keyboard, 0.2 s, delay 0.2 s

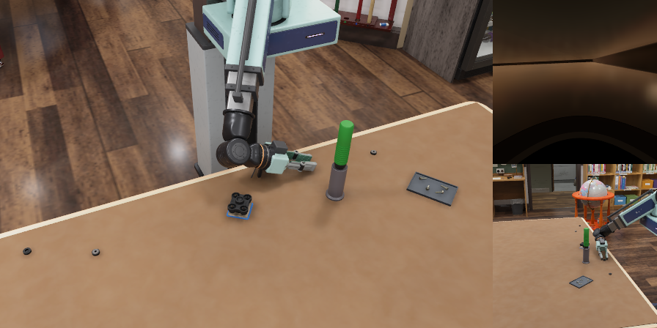R 170 861 995, 89 37 27, -29 -1 96, 23. Base. Camera 879, 0 66 75, 100 0 0

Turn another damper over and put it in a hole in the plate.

> r3 x12
